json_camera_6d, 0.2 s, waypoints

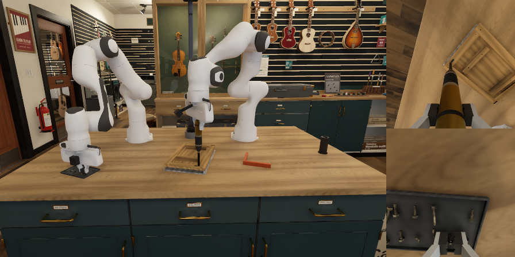R -502 190 1005, 1 96 27, 95 8 -30, 8. L 24 -11 952, 1 96 26, -42 -24 88, 31. Camera 463, -1 -97 -26
{"right": {"position": [-0.502, 0.190, 1.005], "rotation": [0.305, -0.255, 0.918, 0.952, 0.076, -0.295], "gripper": 0.008}, "left": {"position": [0.024, -0.011, 0.952], "rotation": [-0.907, 0.120, -0.404, -0.422, -0.236, 0.876], "gripper": 0.031}}

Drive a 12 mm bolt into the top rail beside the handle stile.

{"right": {"position": [-0.502, 0.194, 1.006], "rotation": [0.305, -0.253, 0.918, 0.952, 0.076, -0.295], "gripper": 0.009}, "left": {"position": [0.025, -0.007, 0.953], "rotation": [-0.908, 0.115, -0.403, -0.419, -0.235, 0.877], "gripper": 0.000}}
